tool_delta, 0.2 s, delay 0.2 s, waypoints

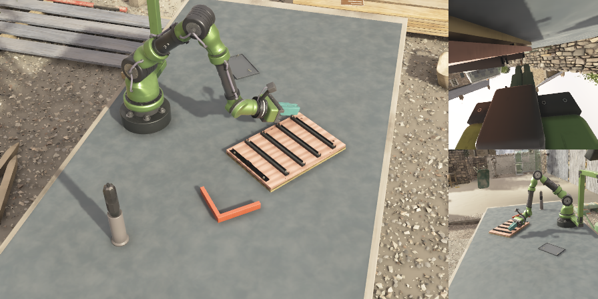R 210 1145 1493, 87 34 36, -38 0 93, 5. Camera 1203, -1 66 75, 100 2 0

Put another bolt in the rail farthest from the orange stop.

R502500501498501500499
